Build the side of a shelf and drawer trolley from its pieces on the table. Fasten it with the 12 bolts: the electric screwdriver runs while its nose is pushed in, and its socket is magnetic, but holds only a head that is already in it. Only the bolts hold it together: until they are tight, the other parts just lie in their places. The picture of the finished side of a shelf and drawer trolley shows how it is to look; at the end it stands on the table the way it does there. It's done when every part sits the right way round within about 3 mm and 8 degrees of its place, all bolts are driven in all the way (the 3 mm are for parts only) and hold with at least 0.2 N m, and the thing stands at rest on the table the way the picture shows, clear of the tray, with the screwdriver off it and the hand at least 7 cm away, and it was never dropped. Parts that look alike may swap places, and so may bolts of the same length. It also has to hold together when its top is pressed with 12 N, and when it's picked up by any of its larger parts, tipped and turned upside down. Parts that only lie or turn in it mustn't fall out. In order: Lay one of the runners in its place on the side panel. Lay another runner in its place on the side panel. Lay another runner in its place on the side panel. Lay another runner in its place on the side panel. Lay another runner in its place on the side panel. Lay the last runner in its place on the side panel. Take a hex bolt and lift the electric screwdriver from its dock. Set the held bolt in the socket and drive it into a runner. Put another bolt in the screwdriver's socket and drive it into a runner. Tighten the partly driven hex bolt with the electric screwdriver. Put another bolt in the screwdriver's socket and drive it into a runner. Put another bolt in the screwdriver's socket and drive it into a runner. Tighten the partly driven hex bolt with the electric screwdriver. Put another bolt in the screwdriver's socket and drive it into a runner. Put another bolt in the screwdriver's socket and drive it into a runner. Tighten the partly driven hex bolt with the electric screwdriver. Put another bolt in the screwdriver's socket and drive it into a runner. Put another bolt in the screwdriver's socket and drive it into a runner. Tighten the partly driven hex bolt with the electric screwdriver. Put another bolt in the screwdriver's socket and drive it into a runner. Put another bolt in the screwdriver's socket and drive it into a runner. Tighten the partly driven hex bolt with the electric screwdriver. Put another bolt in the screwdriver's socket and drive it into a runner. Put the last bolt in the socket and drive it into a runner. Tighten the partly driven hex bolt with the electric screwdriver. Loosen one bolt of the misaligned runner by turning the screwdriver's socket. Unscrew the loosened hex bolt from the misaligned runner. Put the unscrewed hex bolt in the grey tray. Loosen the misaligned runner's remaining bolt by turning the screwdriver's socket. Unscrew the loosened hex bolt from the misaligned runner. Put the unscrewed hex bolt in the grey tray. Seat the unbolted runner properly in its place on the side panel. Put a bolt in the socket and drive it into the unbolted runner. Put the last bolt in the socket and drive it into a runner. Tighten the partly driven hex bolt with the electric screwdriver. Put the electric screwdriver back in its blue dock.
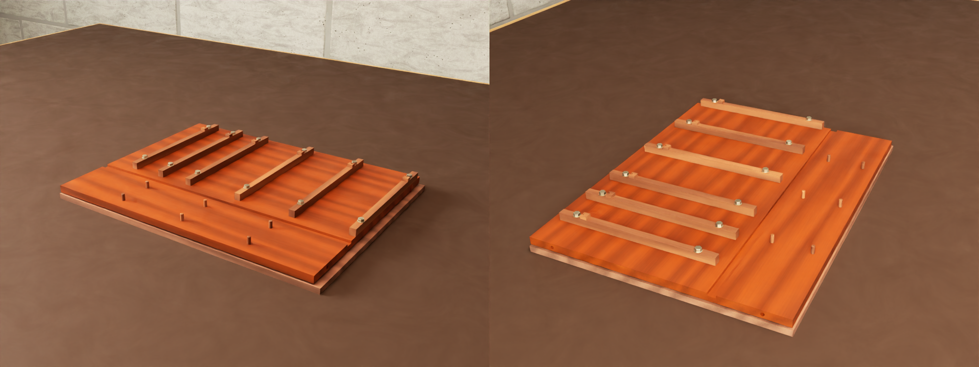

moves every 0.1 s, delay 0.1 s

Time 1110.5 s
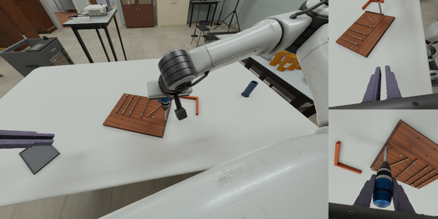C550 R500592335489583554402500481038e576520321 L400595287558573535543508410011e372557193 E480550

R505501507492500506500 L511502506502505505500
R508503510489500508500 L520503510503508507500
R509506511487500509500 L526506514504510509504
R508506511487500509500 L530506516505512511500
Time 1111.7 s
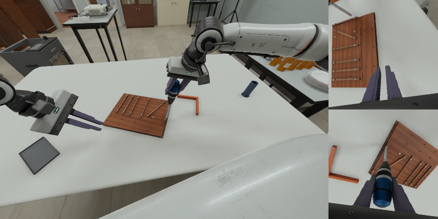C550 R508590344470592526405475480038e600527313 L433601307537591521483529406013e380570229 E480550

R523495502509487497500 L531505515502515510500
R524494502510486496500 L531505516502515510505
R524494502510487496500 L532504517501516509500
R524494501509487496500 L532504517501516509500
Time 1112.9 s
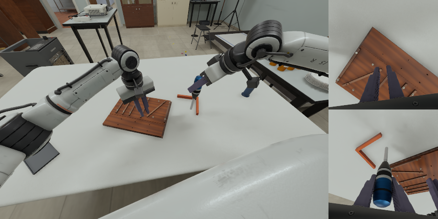C550 R533585348464584541425500434038e623534291 L476607332506600502415506447021e421558274 E480550

L519517509499509504495
R500499500 L510519505500505501500
L504517502501502500500
L501510501
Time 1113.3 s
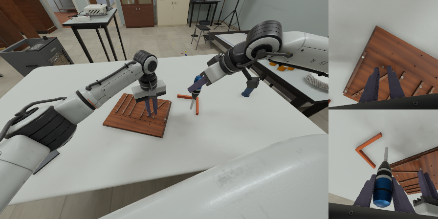C550 R532585348464584541425500434038e623534291 L483614335501600499409500458016e435557278 E480550

L500503500
L499500499500500500500
hold
L500500500
hold
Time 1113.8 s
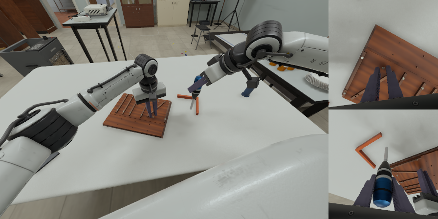C550 R532585348464584541425500434038e623534291 L483615335501600499409500458016e435558278 E480550

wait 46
L500501500500500500503
L500504500
L500507500500500500496
L500508499
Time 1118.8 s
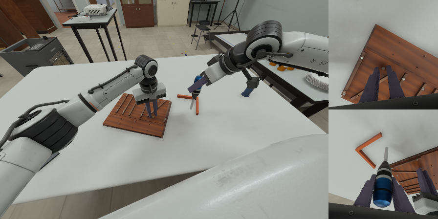C550 R532585348464584541425500434038e623534291 L483616335501600499409500458019e435558278 E480550

L500507499500501500500
L500504500
hold
hold
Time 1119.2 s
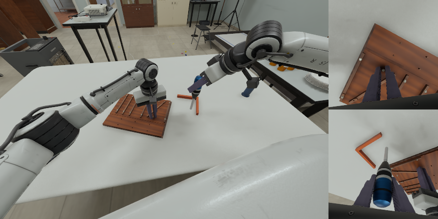C550 R532585348464584541425500434038e623534291 L483619335501600499409500459012e435560278 E480550

L500500500500500500488
hold
hold
hold
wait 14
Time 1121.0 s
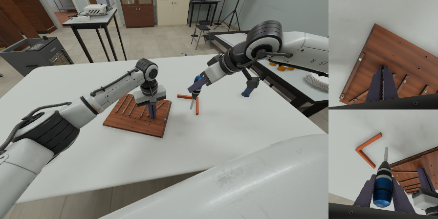C550 R532585348464584541425500434038e623534291 L483619335500600499409500459004e435560278 E480550

hold
hold
hold
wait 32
L500500500500496500500
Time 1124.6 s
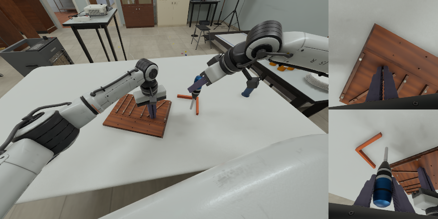C550 R532585348464584541425500434038e623534291 L483619335500600499409500459004e435560278 E480550

L500500500500491500500
L500500500500489500500
L500500500500489500500
L500500500500488500500
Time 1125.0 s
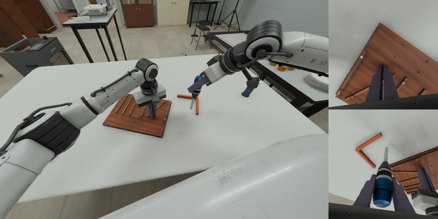C550 R532585348464584541425500434038e623534291 L483619335500600499415500448004e436560278 E480550

L500500500501488500500e498499500
L500500499501489500500
L500500499500489500500
L499500499500488500500
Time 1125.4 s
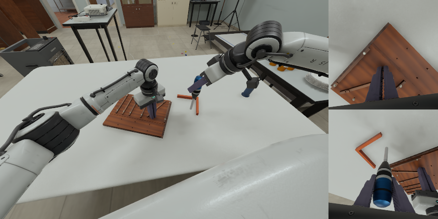C550 R532585348464584541425500434038e623534291 L482619335501600500425500433005e435560277 E480550

L499500499500489500500
L499500499500489500500
L499500499499489500500
L499500499499492500500
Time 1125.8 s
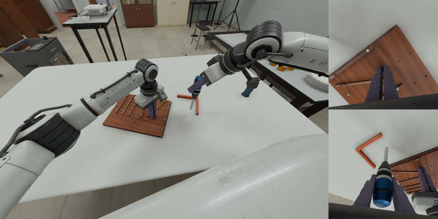C550 R532585348464584541425500434038e623534291 L482619335501600500438501422005e435561277 E480550

L499500499500497500500
hold
hold
hold
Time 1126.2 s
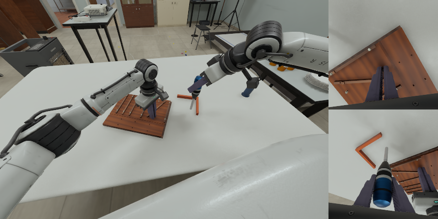C550 R532585348464584541425500434038e623534291 L482619334501600500442501419005e435562277 E480550

hold
hold
hold
hold
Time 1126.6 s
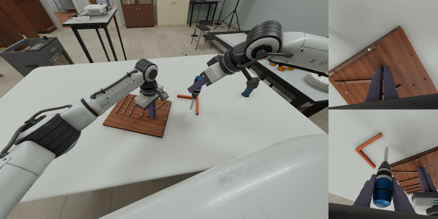C550 R532585348464584541425500434038e623534291 L482619334501600500442501419005e435562277 E480550

hold
hold
hold
hold
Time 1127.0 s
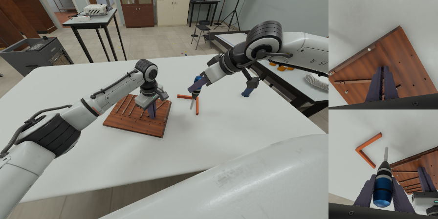C550 R532585348464584541425500434038e623534291 L482619334501600500442501419005e435562277 E480550

hold
hold
hold
hold
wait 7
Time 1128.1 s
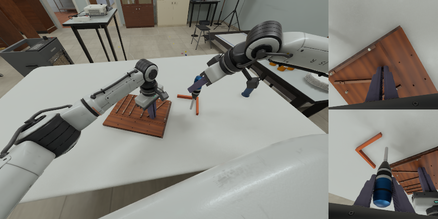C550 R532585348464584541425500434038e623534291 L482619334501600500442501419005e435562277 E480550

hold
hold
hold
hold
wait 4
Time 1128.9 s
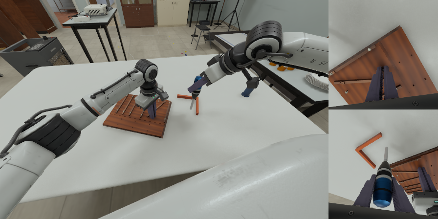C550 R532585348464584541425500434038e623534291 L482619334501600500442501419005e435562277 E480550

hold
hold
hold
hold
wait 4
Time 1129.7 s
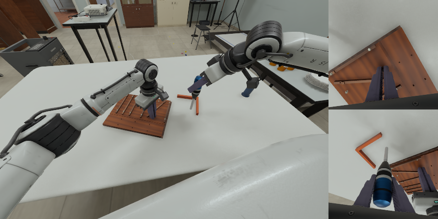C550 R532585348464584541425500434038e623534291 L482619334501600500442501419005e435562277 E480550

hold
hold
hold
hold
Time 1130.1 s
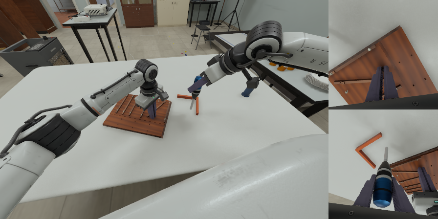C550 R532585348464584541425500434038e623534291 L482619334501600500442501419005e435562277 E480550

hold
hold
hold
hold
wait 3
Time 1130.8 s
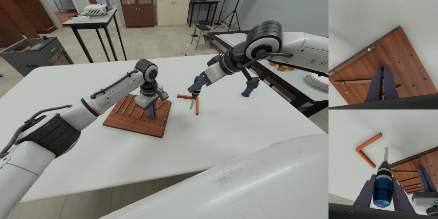C550 R532585348464584541425500434038e623534291 L482619334501600500442501419005e435562277 E480550

hold
hold
hold
hold
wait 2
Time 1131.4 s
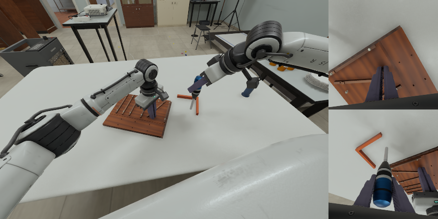C550 R532585348464584541425500434038e623534291 L482619334501600500442501419005e435562277 E480550

hold
hold
hold
hold
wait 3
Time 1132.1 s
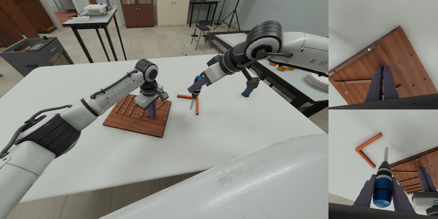C550 R532585348464584541425500434038e623534291 L482619334501600500442501419005e435562277 E480550

hold
hold
hold
hold
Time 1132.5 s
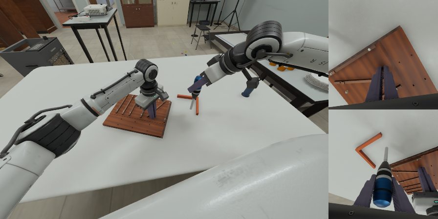C550 R532585348464584541425500434038e623534291 L482619334501600500442501419005e435562277 E480550

hold
hold
hold
hold
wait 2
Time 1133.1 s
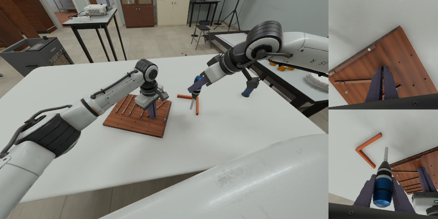C550 R532585348464584541425500434038e623534291 L482619334501600500442501419005e435562277 E480550

hold
hold
hold
hold
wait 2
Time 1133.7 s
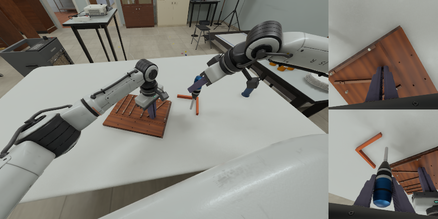C550 R532585348464584541425500434038e623534291 L482619334501600500442501419005e435562277 E480550

hold
hold
hold
hold
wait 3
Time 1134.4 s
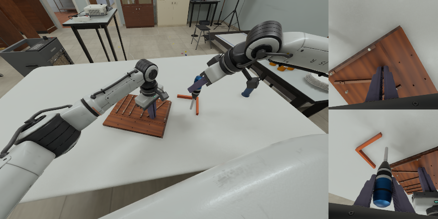C550 R532585348464584541425500434038e623534291 L482619334501600500442501419005e435562277 E480550

hold
L499500499499500500514
L499500499499500500509
hold
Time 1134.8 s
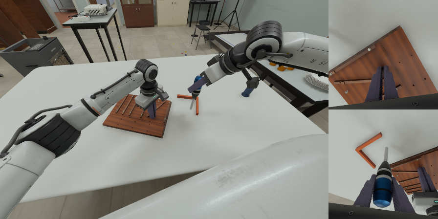C550 R532585348464584541425500434038e623534291 L482619334501600500442501418005e435562277 E480550

hold
hold
hold
L500499500
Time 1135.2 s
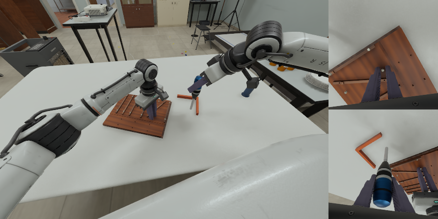C550 R532585348464584541425500434038e623534291 L482619334501600500442500418014e435562277 E480550

L500494501
L500485501
R495499499500499500500 L500479500500499498500
R488500498500497500500 L501476500500498496505
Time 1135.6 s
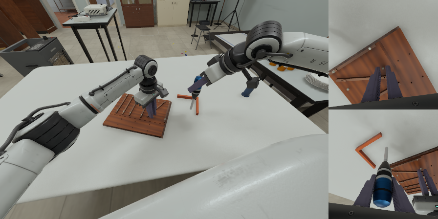C550 R532585348464584541425500434038e623534291 L482615335501600500442500418014e435560277 E480550

R477499496500495500500 L499482500500496492500
R467498493500493500500e483489522 L497492500499493486504
R459498491500492500500 L496499499498492483500
R454498490500490500500 L496500500498492483500
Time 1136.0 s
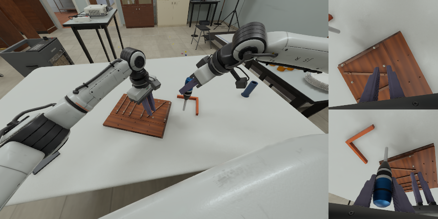C550 R520586346460584538431500427038e618533298 L481610334517599500450509414018e430561276 E480550

R453498490500490500500e468490528 L497500500497492484500
R452496491500490500500 L496500500497492484503e480516489
R453495491501490500500 L496499500497492484500
R453496490500489501500 L496498500496492483505
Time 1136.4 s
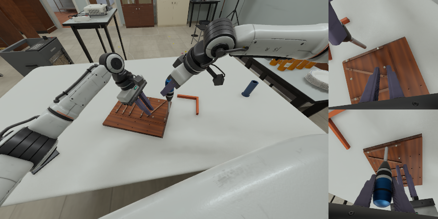C550 R499584341456584531443501418038e604527310 L479609334541591500464517408018e420567271 E480550

R459501491500491501500 L496499500495493483500
R468504493500493501500 L496498500495493484500
R479508495500495501500 L496497499495493484500
R491512497 L496497500494494483503
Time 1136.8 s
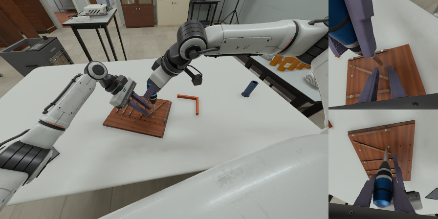C550 R483586338451584525454500411038e589526318 L477609334563578501479517404023e415574265 E480550

R498510498 L495498500494494483500
R500504499 L496498500494494484500
L495497500493495484500
R501499500 L495496500493496484503
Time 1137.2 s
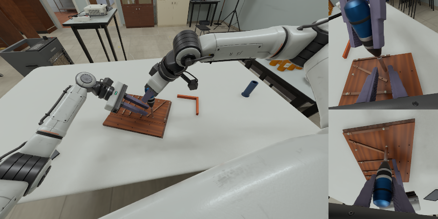C550 R481589337451584525455500411038e587528319 L475608334581559501493512401026e414580261 E480550

L495497499493496485500
L495497500493497486500
L496497500494498488500
L498497500496498492500
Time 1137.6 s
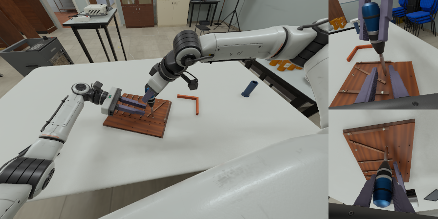C550 R481589337451584525455500411038e587528319 L473607334592539501500503400029e415583259 E480550

L499499500498499496500
hold
hold
hold
hold
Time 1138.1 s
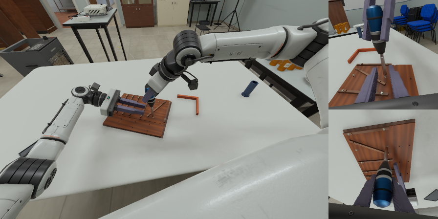C550 R481589337451584525455500411038e587528319 L472607334594533501501500400029e416584259 E480550

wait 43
R500500500
R500501500
R500502500
R501501500
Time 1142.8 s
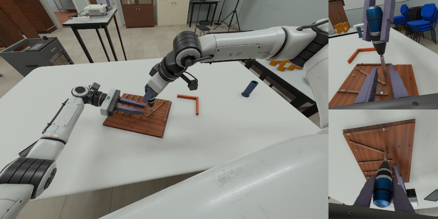C550 R481590337451584525455500411038e587528319 L472607334594534501501500400029e416584259 E480550

R501501499
R501501499
hold
hold
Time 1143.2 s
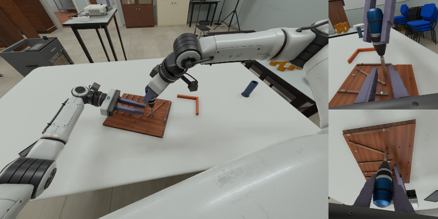C550 R481591337451584525455500411038e588528319 L472607334594534501501500400029e416584259 E480550

hold
hold
hold
hold
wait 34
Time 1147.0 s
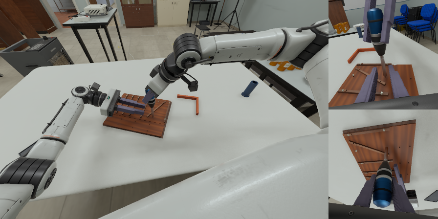C550 R481591337451583525455500411038e588528319 L472607334594534501501500400029e416584259 E480550

hold
hold
hold
hold
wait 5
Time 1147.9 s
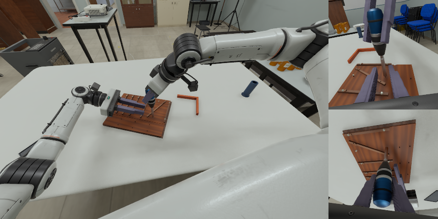C550 R481591337451583525455500411038e588528319 L472607334594534501501500400029e416584259 E480550

R500500499
R500501499
R501501500500504500500e498496500
R502501501500511500500
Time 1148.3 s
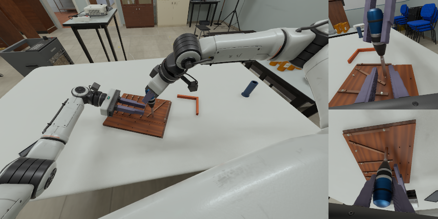C550 R481591337451583526454500411038e588528319 L472607334594534501501500400029e416583259 E480550

R502501502499516500500
R502501502499517500500
R502501502500517500500
R502501502499517500500
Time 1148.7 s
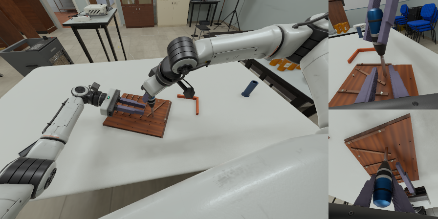C550 R482591338458583537435500424038e584526320 L472607334594534501501500400029e416584259 E480550

R502501502499516500500
R502501501500516499500
R502501501500517499500 L503501500
R503501502499517500500 L507503500
